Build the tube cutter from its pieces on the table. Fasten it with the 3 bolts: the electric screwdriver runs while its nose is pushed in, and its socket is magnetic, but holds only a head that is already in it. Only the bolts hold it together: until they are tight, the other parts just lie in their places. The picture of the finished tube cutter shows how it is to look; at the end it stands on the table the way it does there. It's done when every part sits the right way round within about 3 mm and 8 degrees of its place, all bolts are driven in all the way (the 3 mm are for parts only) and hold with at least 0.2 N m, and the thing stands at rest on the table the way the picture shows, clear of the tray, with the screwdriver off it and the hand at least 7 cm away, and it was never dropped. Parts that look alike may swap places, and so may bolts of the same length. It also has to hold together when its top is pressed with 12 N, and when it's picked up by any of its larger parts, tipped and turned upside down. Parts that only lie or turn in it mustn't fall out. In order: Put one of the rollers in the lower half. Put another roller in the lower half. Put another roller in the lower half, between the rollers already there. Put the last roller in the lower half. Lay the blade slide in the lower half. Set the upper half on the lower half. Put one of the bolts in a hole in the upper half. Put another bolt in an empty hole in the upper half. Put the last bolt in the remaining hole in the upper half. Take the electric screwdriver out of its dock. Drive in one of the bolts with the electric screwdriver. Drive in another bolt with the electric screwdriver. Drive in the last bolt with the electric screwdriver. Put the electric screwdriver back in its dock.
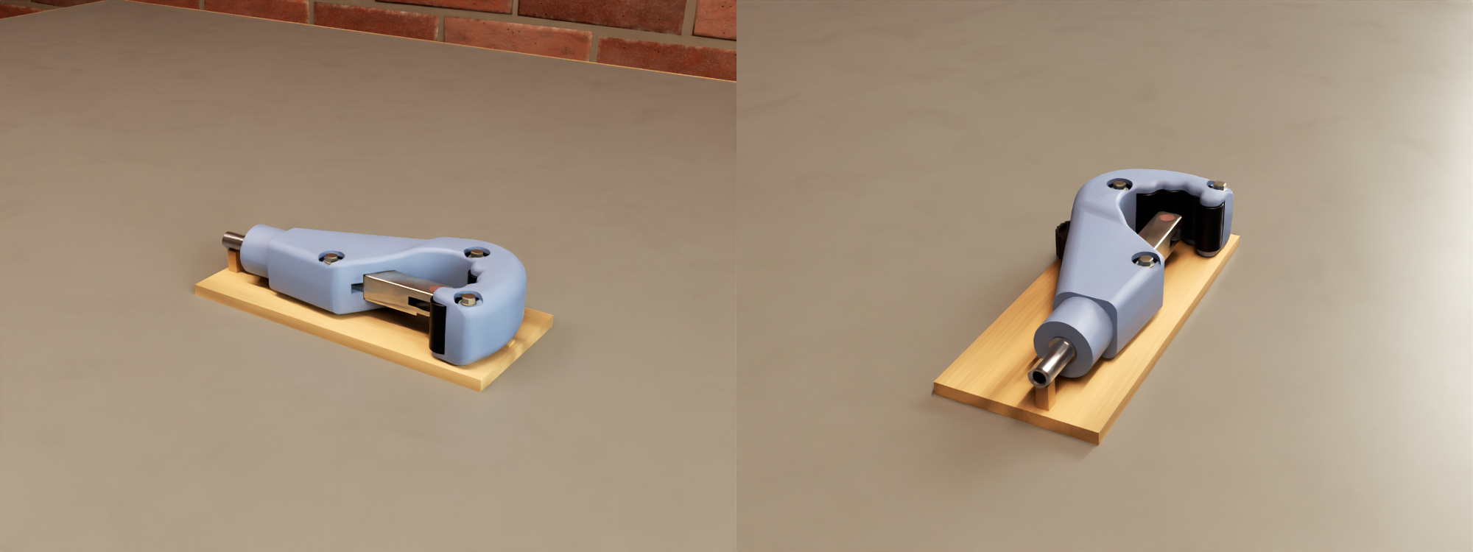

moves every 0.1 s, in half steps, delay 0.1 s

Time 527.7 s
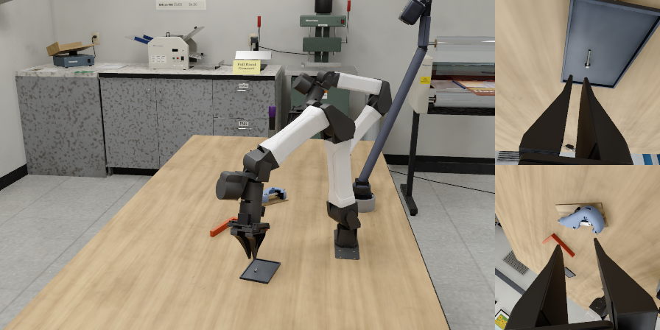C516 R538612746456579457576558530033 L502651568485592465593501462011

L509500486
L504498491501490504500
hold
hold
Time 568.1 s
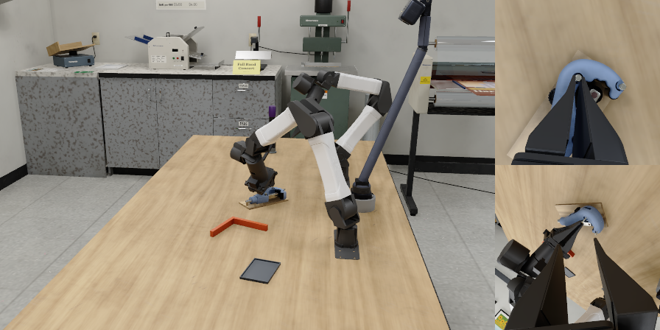C516 R538612746456579457576558530033 L524646711523579557581517444005

L514516491491502498500
hold
L514514489491502498500
L512516489491500498500
L508516488491500498500
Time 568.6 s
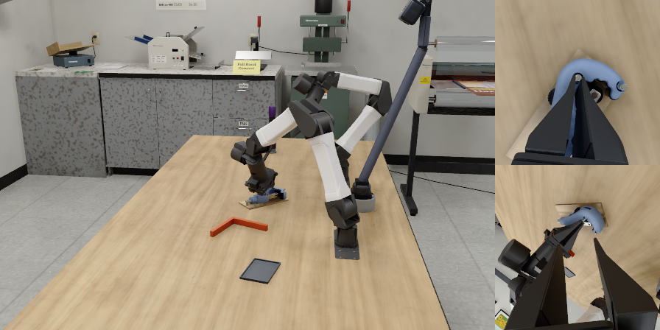C516 R538612746456579457576558530033 L524646711522580556581517443005

hold
hold
hold
hold
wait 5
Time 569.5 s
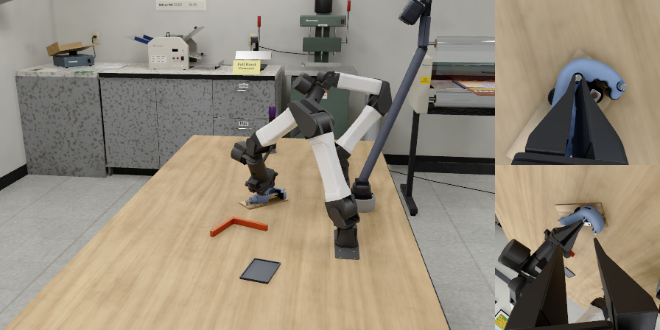C516 R538612746456579457576558530033 L524647711522580556581517444005

hold
hold
hold
hold
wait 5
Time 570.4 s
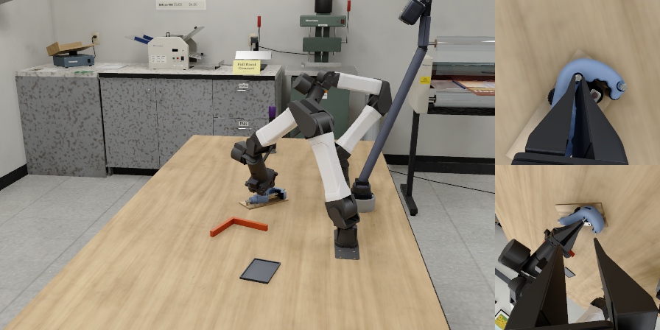C516 R538612746456579457576558530033 L524647711522580556581517444005

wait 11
L506514491493500497500
L500512490499500496500
L498510490501500494500
L500510492503500493500
L500512492501500494508
